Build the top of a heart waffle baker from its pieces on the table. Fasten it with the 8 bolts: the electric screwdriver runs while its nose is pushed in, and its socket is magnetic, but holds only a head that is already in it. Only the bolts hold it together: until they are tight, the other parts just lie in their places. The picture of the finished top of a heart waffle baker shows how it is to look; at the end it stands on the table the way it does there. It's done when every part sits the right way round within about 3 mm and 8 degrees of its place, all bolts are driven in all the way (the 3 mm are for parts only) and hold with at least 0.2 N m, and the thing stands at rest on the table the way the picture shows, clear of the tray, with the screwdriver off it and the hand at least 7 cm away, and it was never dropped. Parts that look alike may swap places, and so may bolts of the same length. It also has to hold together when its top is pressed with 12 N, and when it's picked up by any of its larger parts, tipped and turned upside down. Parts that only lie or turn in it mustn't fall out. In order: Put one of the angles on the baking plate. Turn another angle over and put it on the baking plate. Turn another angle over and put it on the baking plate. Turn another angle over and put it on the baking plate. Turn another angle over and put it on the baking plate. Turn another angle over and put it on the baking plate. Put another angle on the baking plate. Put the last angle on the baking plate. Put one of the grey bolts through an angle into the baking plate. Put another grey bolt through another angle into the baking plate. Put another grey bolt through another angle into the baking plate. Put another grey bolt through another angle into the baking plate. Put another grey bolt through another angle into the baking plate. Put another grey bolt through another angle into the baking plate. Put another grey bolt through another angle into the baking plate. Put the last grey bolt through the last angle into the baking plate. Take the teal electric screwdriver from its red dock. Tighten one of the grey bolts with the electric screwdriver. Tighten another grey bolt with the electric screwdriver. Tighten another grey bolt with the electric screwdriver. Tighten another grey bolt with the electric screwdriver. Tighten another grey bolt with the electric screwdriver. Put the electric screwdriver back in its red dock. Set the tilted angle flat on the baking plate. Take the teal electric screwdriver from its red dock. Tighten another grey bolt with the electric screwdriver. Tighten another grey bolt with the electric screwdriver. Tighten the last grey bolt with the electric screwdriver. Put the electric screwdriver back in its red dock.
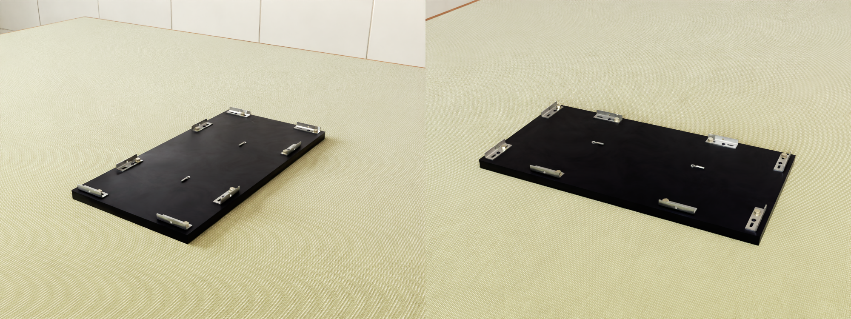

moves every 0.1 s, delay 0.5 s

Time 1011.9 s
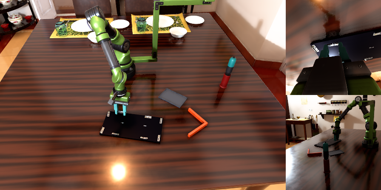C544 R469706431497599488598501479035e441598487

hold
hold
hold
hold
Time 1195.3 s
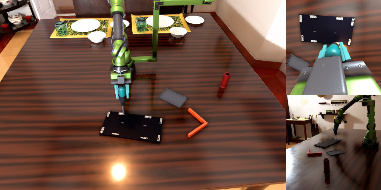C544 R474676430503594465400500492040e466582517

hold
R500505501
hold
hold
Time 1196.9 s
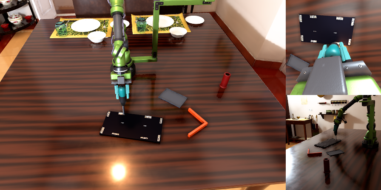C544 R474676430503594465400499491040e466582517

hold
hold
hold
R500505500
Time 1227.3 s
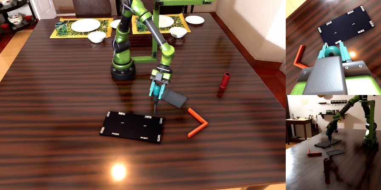C544 R514677432473579444410500544040e484586507

R541473520512483496500
R546474523514480496500
R547476525514478498500
R546478526514478499500
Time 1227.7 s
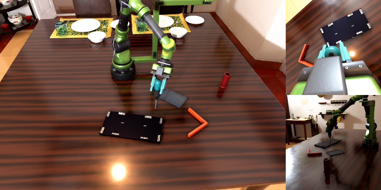C544 R515669433475580445409500542040e480585511

R547482527515479500500
R547490528515479501500
R547496528514478502500
R546499527512478502500
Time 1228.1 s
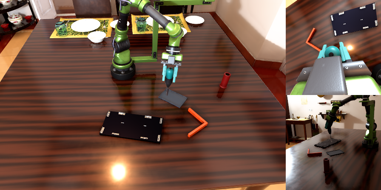C544 R530657440490588455402500522040e479584513

R546500525509479502500
R547499523503479501500
R547499521497479498500
R548498521492479494500
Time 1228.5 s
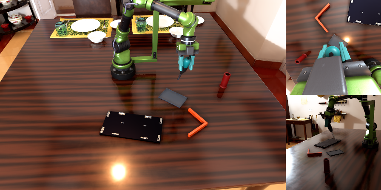C544 R554649453503597478401499485040e486587507

R549498521490479491500
R549497521490479490500
R549497521490479489500
R551497522491479488500
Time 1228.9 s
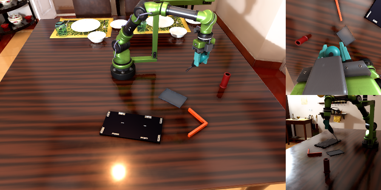C544 R575649465504600492412499453040e501596500

R551496522492479487500
R550496522493479486500e515514499
R546496522494480487500
R538496518495483488500e511514495
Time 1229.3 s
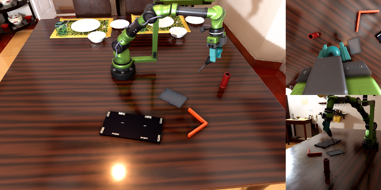C544 R596648474519597482431500427040e510601503

R528495514497487490500
R517496507498493493500
R508498504499497496500
R503501502
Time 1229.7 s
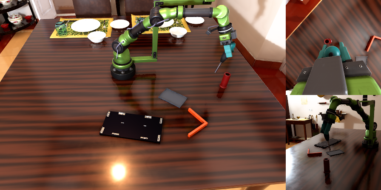C544 R619648485542589481458500409040e518607505

R500505500
R499514500
R499520500
R499525500
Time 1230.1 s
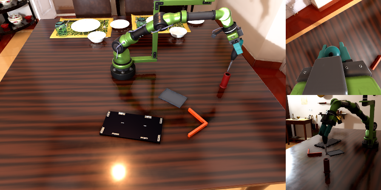C544 R632647491557581486477499403040e522612504

R499528500
R499529500
R500528500
R500525500
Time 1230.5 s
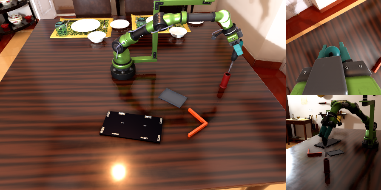C544 R632649491558580486478499402040e521612503

R500520500
R500511500
R500505500
hold
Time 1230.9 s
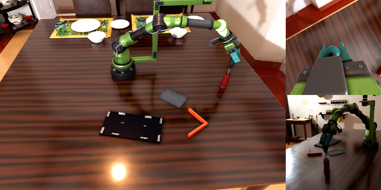C544 R632663491558580486478499402040e521612500

hold
hold
hold
hold
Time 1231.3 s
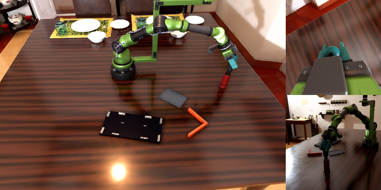C544 R632672491558580486478499402040e522614499

R499501500
R499504500
R500505500
R500504500
R500504500
R500505499
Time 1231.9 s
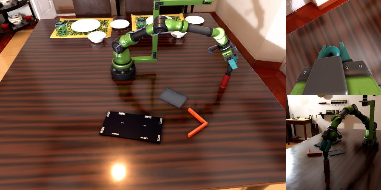C544 R632672491558580486478499402040e522614499

R500504499
R500502499
R500499500500500500500
hold
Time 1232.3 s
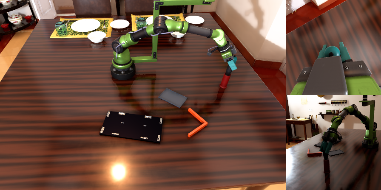C544 R632674491558580486478500402040e522615499

hold
hold
hold
hold
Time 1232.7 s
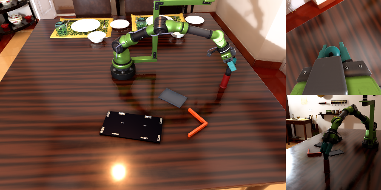C544 R632676492558580487478500402040e522615499

hold
R500499499500500500532
hold
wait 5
R500501500
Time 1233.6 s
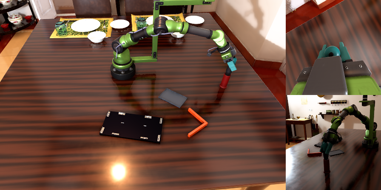C544 R632676491558581487478500402040e522615499

hold
hold
hold
hold
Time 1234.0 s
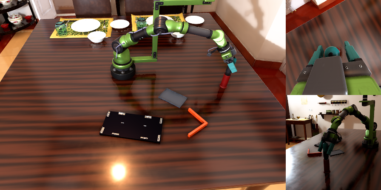C544 R632676491558580487478500402072e522615499

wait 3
R499498501
R495493502
R490486503
R487480503
R484477504
R483476505
R483476505500500500500
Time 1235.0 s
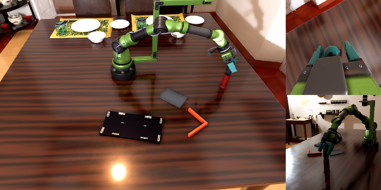C544 R632675492558581487478500402072e522615499

R484476505
R485478504
R487482503
R491489501
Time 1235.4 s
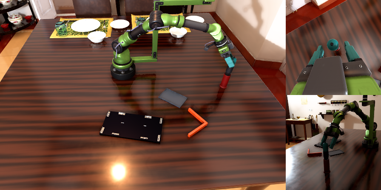C544 R625666493558580487478500402072e516608500

R496495501
hold
hold
hold
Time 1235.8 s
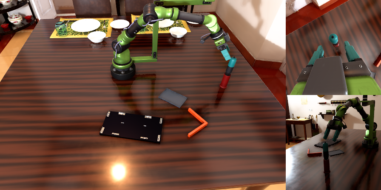C544 R618656495558580487478500402072e508600501

hold
hold
hold
hold
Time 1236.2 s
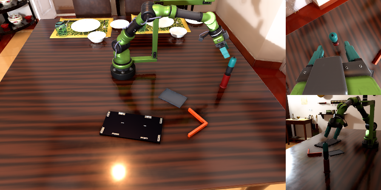C544 R617654495558580487478500402072e506598502

hold
hold
hold
hold
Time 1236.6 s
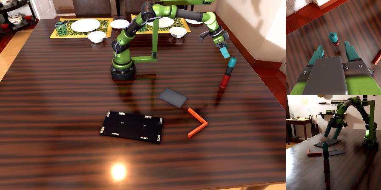C544 R617654495558580487478500402072e506598502

hold
hold
hold
hold
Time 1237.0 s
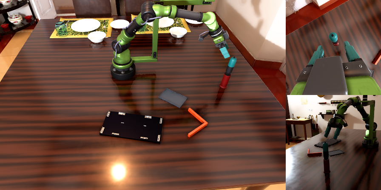C544 R617654495558580487478500402072e506598502

done
